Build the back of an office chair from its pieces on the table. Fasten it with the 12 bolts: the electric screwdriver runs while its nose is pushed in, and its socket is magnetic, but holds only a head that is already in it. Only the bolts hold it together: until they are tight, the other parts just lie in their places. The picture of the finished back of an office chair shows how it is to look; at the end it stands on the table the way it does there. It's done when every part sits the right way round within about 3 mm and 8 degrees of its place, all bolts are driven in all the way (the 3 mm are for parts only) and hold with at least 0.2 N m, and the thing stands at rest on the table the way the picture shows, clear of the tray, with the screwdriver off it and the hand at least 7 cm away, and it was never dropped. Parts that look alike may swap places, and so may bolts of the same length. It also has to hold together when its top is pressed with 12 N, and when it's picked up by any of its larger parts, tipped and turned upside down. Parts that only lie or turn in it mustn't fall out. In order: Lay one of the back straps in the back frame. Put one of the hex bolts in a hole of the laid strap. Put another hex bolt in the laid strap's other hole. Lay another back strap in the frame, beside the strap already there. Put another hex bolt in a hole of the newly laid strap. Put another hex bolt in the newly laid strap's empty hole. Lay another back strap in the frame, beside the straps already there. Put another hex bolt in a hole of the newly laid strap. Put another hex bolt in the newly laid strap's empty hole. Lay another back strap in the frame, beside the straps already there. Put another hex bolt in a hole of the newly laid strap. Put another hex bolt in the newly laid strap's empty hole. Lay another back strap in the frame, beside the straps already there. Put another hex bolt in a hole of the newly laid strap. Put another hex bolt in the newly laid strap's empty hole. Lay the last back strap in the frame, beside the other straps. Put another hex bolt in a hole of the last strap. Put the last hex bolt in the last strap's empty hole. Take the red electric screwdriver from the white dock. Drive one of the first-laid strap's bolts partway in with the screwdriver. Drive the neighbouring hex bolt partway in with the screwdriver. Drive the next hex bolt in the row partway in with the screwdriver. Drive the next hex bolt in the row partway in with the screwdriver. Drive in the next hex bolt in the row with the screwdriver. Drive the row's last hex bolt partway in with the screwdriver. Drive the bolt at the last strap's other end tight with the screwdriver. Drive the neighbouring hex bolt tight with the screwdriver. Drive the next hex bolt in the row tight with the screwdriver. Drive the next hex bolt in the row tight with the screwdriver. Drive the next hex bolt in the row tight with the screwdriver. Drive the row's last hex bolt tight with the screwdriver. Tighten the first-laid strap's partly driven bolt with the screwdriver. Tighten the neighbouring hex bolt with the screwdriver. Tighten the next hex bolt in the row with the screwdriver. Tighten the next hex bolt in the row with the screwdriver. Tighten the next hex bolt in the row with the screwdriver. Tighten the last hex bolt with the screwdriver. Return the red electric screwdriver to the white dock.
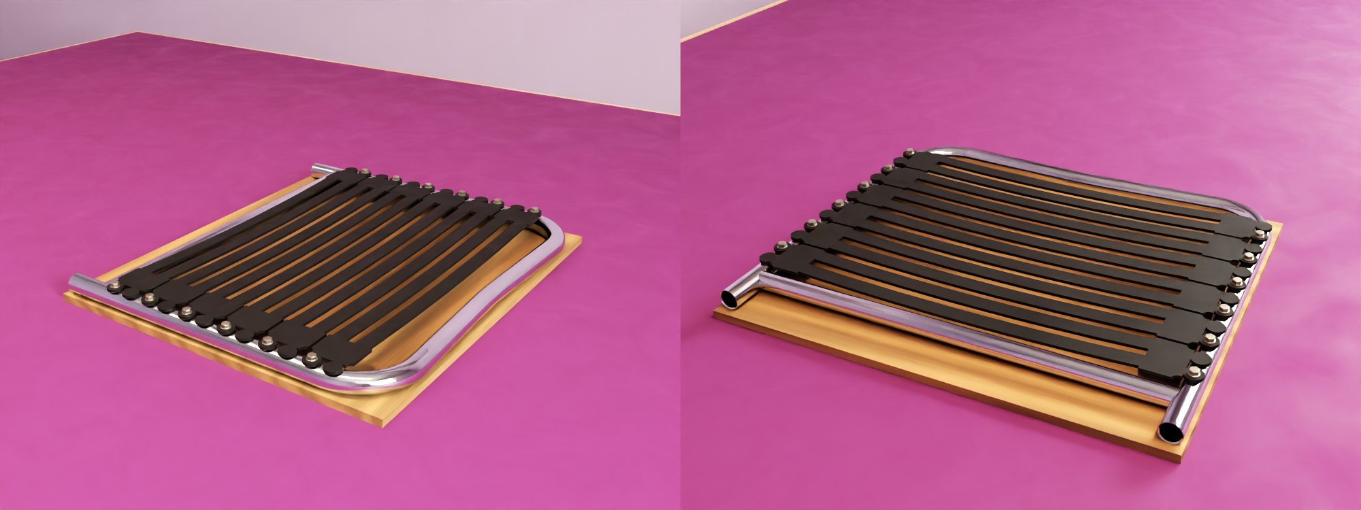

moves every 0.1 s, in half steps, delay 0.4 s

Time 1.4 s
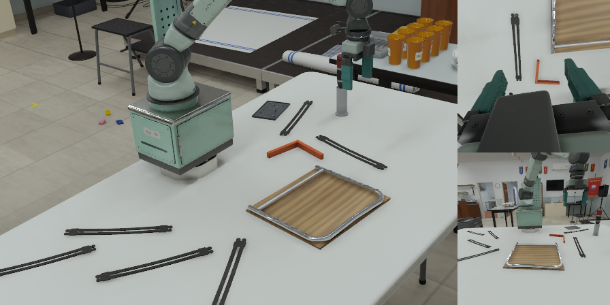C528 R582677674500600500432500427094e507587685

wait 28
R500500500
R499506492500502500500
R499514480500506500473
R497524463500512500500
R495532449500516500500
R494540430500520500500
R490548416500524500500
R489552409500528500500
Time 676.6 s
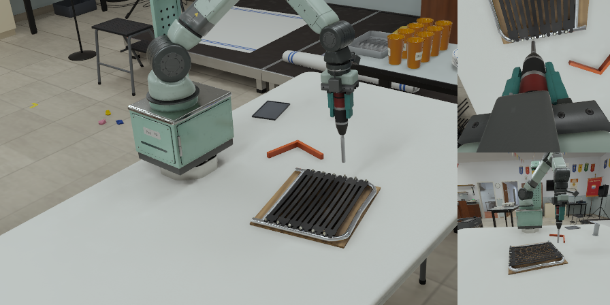C528 R568696660504600493414507550037e513593708

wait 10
R500500500
R502516498
R503544494
R503558492
R501544496e523526497
R500516498
hold
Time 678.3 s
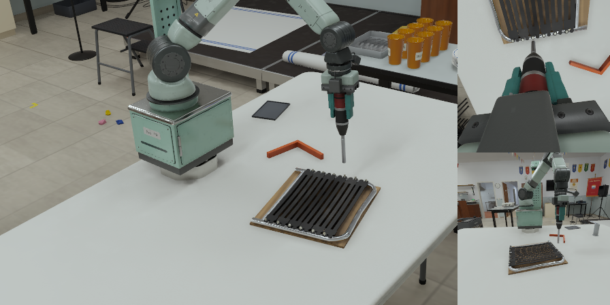C528 R569698660505600493414507550037e515595707

hold
hold
hold
hold
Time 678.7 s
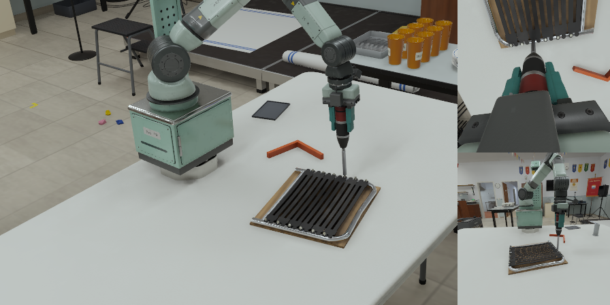C528 R569706659504600493414507550037e518599707

hold
hold
hold
hold
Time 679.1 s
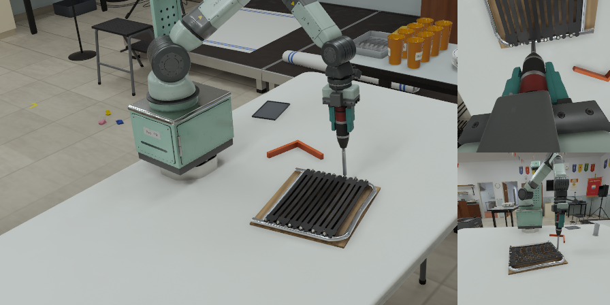C528 R569706659504600493414507550037e518599707

R500504500
R500510500
R500510500
hold
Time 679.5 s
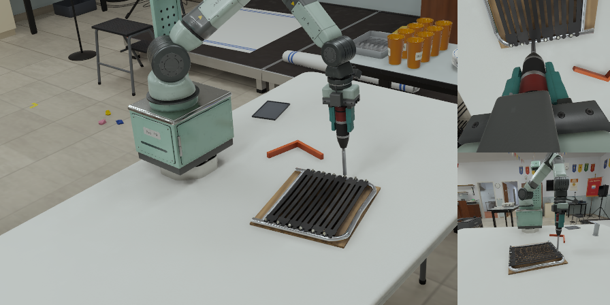C528 R569706659505600493414507550037e518599707

hold
hold
hold
hold
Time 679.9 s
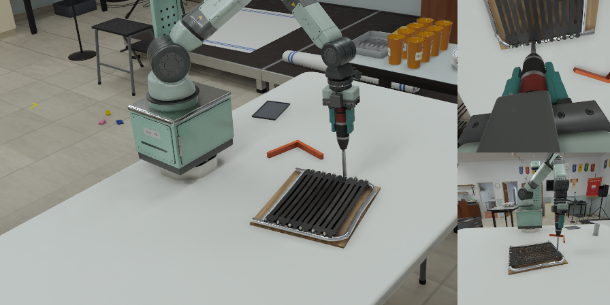C528 R569707658504600493414507550037e518599707

hold
R505502497506500503500
R510500489511500506500
R510498487513500506500
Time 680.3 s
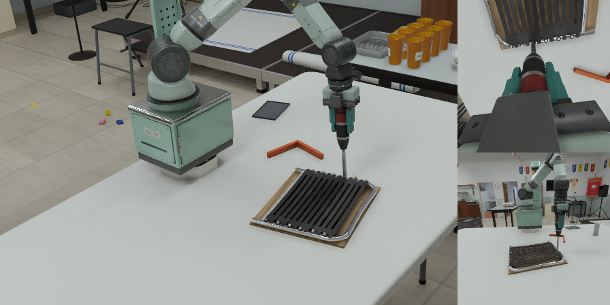C528 R569707658504600493414507550037e518599707

R505500495508500503500
hold
hold
hold
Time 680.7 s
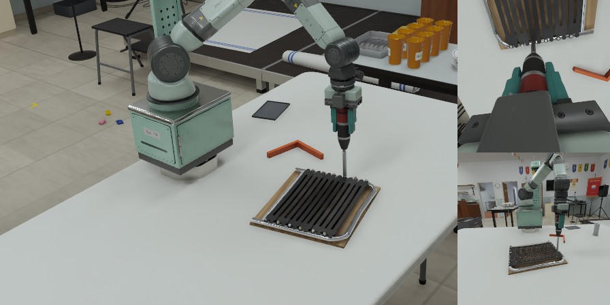C528 R570706657501600498414502550037e520601703

hold
hold
hold
hold
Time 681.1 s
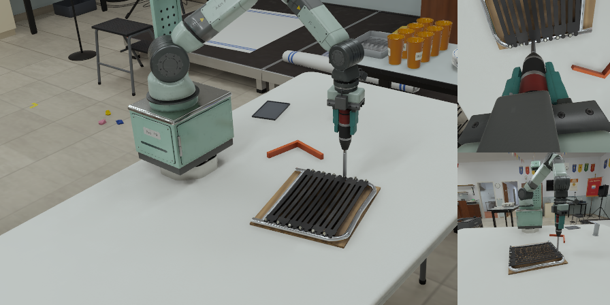C528 R570707656500600500414500550037e521602702

hold
hold
hold
hold
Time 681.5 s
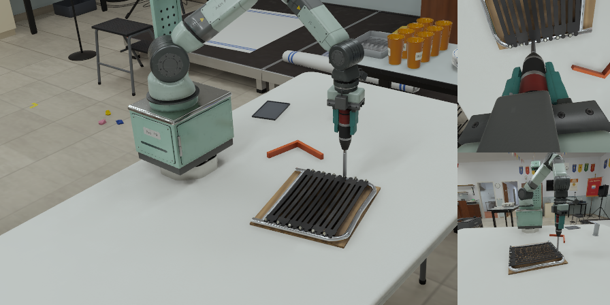C528 R570707656500600500414500550037e521602702

hold
hold
hold
R500502500
